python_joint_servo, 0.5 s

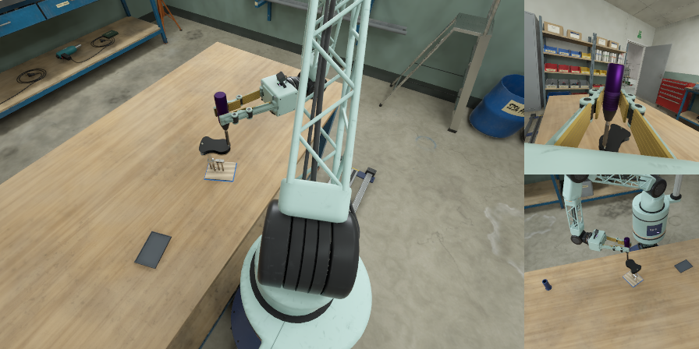R joints 67 54 121 52 92 4, 444 -294 315, 49 87 -1, 87 -49 0, 35. Torso joints 166. Base. Camera 19 149 825, 31 -49 -82, -84 -54 0
arm.servo_j([1.171, 0.935, 2.113, 0.910, 1.611, 0.078])
arm.gripper.move(0.035)
torso.move(0.166)
base.move(0.000, 0.000, 0.000)

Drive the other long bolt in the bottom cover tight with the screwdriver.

arm.servo_j([1.171, 0.944, 2.111, 0.910, 1.608, 0.073])
arm.gripper.move(0.024)
